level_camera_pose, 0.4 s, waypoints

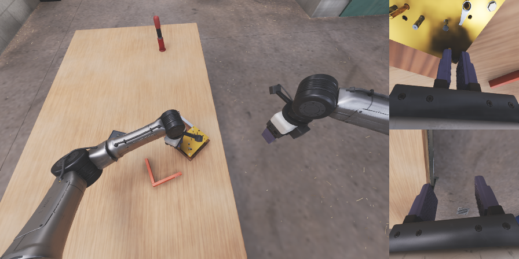R 261 433 217, 0 100 0, 90 0 43, 60. L -79 645 276, 0 100 0, -42 0 -91, 12. Base. Head 2 62. Camera 704, 0 88 47, 100 0 0
R565608304500600500590500543060 L480661319500600500458500409012 B500500500 E500500

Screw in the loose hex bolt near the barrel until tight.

L480661319500600500484500401007 E499500
